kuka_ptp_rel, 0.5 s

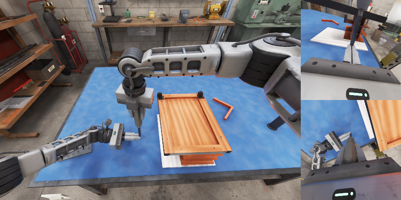R joints 92 7 -96 91 -88 84 -84, 397 47 1005, 0 1 -100, -21 -98 -1, 29. L joints 32 34 -69 64 -24 60 -125, 399 58 833, 1 -99 -10, -100 -1 0, 1. Torso joints 484. Base. Head 0 45. Camera 122 0 1359, 71 0 -71, 0 -100 0

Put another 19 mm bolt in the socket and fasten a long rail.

R: PTP_REL {A1 0.74, A2 0.08, A3 0.67, A4 0.14, A5 0.86, A6 0.79, A7 -0.25}
R: GRIP(0.0)
L: GRIP(0.0)
